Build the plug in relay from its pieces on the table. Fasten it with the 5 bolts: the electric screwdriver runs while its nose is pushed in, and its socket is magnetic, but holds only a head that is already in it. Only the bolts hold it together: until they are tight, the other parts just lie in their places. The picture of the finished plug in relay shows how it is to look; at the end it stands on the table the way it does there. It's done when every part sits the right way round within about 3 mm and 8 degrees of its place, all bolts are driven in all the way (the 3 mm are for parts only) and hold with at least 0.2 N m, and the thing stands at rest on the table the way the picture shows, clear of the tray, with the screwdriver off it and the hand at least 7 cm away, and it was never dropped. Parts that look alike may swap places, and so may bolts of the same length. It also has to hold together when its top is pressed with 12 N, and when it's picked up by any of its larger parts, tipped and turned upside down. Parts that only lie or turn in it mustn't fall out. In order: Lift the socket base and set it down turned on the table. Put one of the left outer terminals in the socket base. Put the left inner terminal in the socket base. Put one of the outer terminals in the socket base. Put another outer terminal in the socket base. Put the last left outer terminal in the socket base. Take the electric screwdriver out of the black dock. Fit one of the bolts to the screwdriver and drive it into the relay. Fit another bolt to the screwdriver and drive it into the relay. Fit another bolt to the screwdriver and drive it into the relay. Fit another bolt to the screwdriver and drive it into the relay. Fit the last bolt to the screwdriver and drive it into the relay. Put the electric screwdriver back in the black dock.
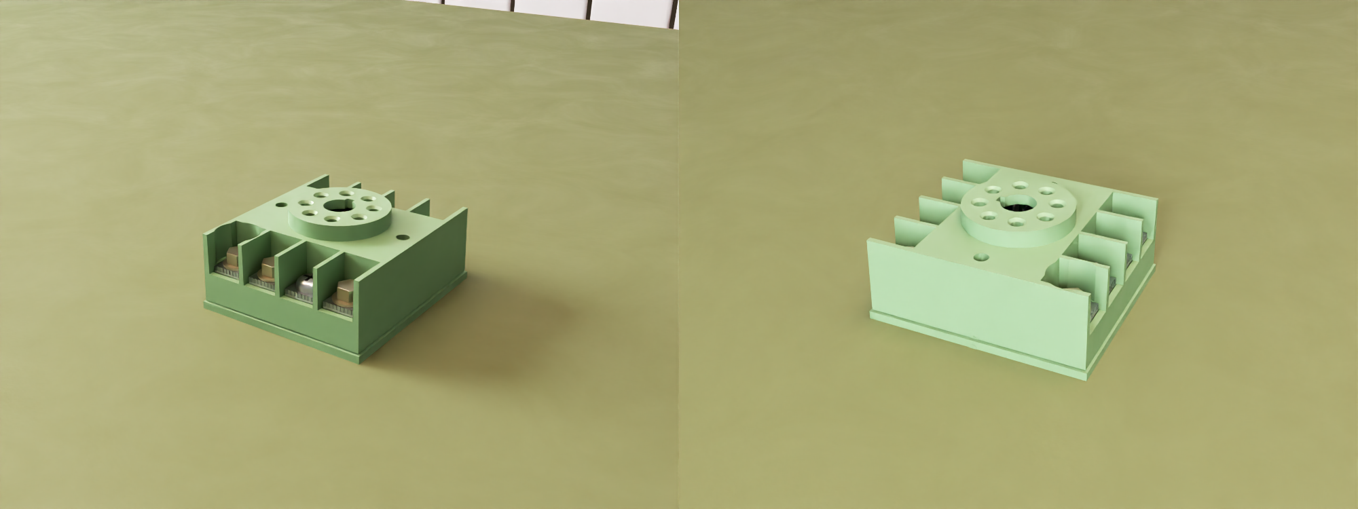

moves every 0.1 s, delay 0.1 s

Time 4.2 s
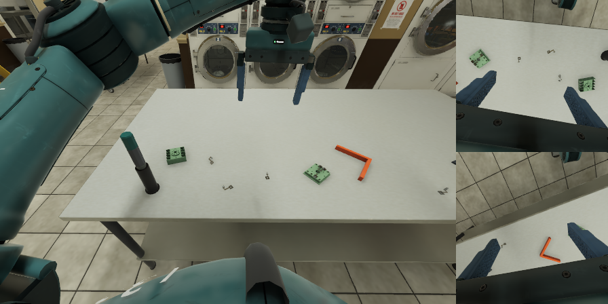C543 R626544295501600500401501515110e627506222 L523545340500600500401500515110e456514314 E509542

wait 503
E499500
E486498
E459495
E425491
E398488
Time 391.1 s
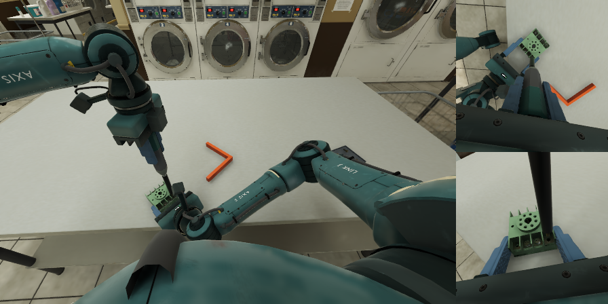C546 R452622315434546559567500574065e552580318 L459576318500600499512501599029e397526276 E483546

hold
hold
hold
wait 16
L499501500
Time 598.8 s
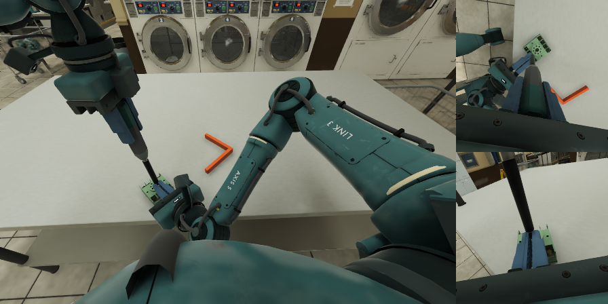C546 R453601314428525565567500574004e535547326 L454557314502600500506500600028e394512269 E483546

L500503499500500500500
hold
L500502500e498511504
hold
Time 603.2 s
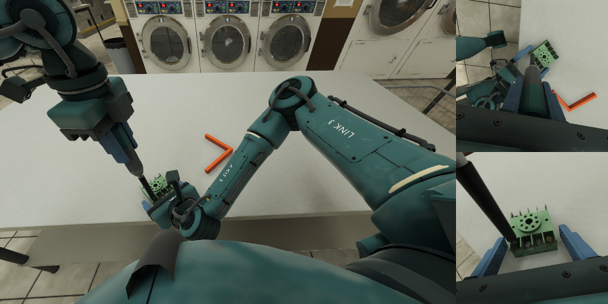C546 R451611315434547559567500574084e534546326 L451564308502600500505500600028e388519266 E483546

hold
hold
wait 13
R500500500500500500460
R500500500500500500460
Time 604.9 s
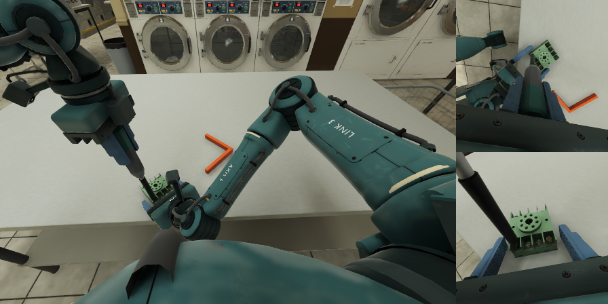C546 R452611315434547559567500574084e534546326 L451565308502600500505500600028e388519266 E483546

R500500500500500500460
R500500500500500500460
R500500500500500500460
R500500500500500500490
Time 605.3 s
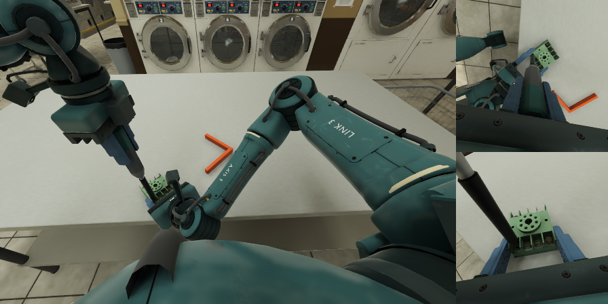C546 R451611315434547559567500574065e534546326 L451565308502600500505500600028e388519266 E483546

R500501500500500500490
R500502500500500500490
R500503500
R500504500
R500505500
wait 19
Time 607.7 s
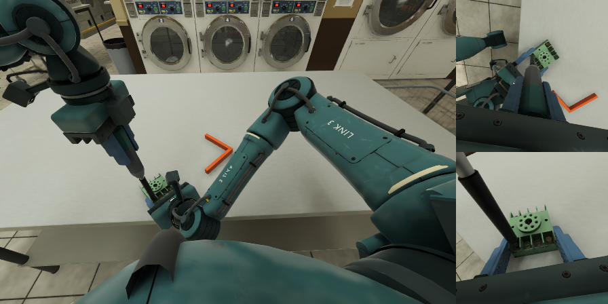C546 R451611315434546560567500574065e534547326 L451565308502600500505500600028e388519266 E483546

hold
hold
hold
hold
hold
hold
hold
hold
hold
hold
hold
hold
hold
hold
L500500500
hold
L501501500
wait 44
L499499500
hold
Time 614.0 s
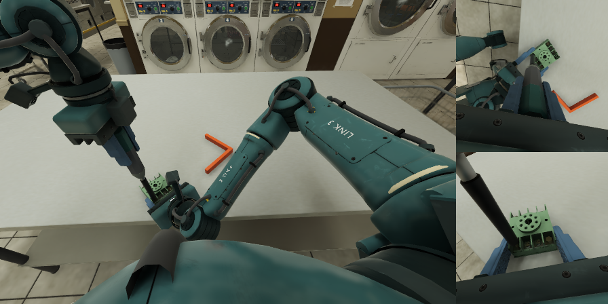C546 R451611315434546560567500574065e534547326 L451566308502600500505500600028e388519266 E483546

hold
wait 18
L499501500
L499503500
L500505500
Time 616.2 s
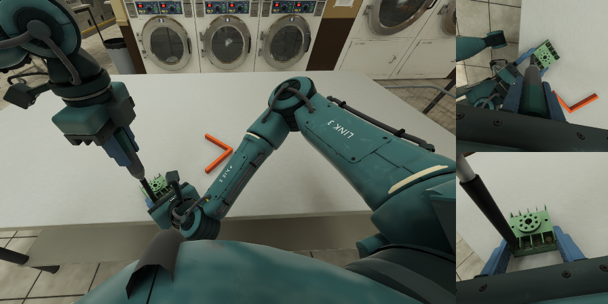C546 R451611315434546560567500574065e534547326 L451566308502600500505500600028e388520266 E483546

L500506500
L500506501
hold
L500505500
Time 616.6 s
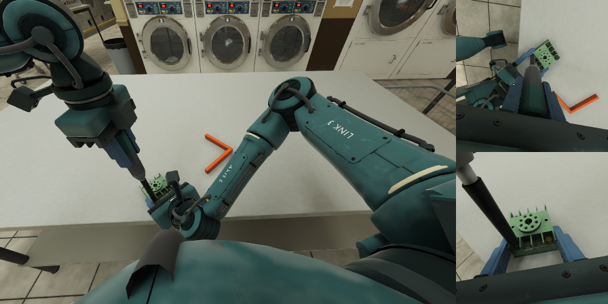C546 R451611315434546560567500574065e534547326 L451567308502600501505499600028e388520266 E483546

hold
L500501500
L500503500
L500505500
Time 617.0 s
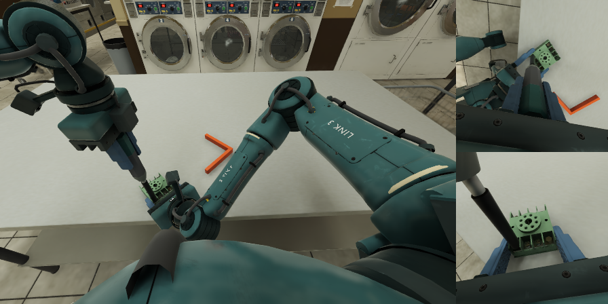C546 R451611315434546560567500574065e534547326 L451568308502600501505499600028e388521266 E483546

L500506500
hold
hold
hold
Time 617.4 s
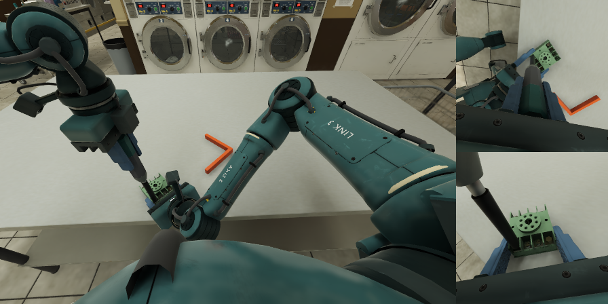C546 R451611315434546560567500574065e534547326 L451569308502600501505499600028e388521267 E483546

L499504500
L499505500
hold
hold
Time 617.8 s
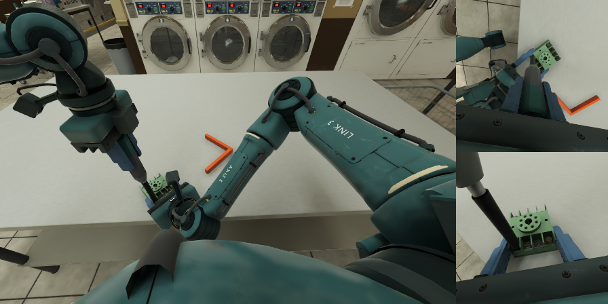C546 R451611315434546560567500574065e534547326 L451569308502600501505499600028e387521266 E483546

hold
L500505500
hold
hold
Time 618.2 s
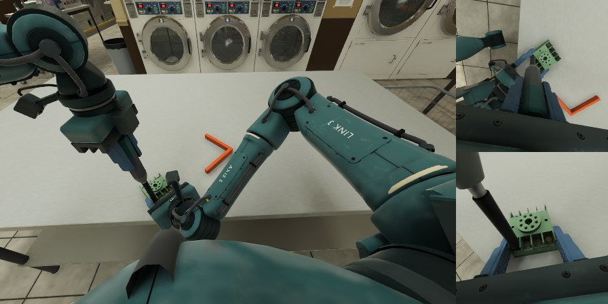C546 R451611315434546560567500574065e534547326 L451570308502600501505499600028e387521266 E483546

hold
L500505500
hold
hold
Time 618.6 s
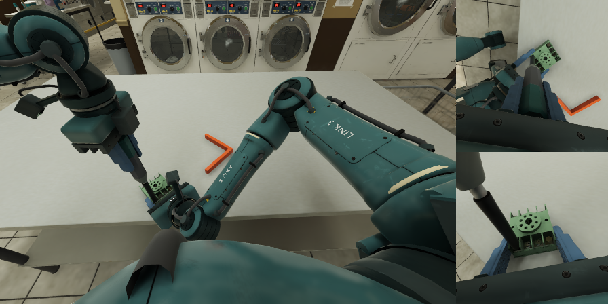C546 R451611315434546560567500574065e534547326 L451570308502600501505499600028e387522266 E483546

hold
L500505500
hold
hold
